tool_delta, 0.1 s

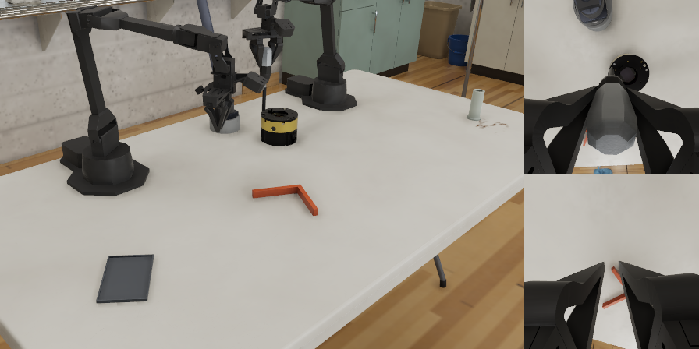R -94 516 1283, 0 100 0, 24 0 97, 16. L 19 456 1643, -2 100 -4, 85 4 52, 33. Camera 703, 1 45 89, 100 -2 0

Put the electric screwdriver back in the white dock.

L490504487500500494496
